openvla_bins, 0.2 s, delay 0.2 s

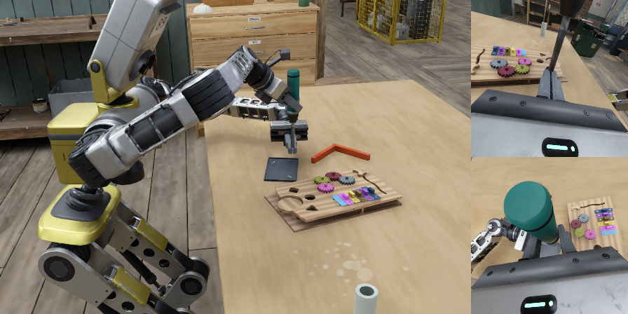R 157 -142 1332, 67 45 59, 43 40 -81, 33. L 163 -23 1405, 2 58 -81, -100 4 1, 2. Base. Camera 691, -4 -90 -43

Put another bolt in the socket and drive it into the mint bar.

128 128 128 128 128 128 3 128 128 128 128 128 128 36 128 128 128
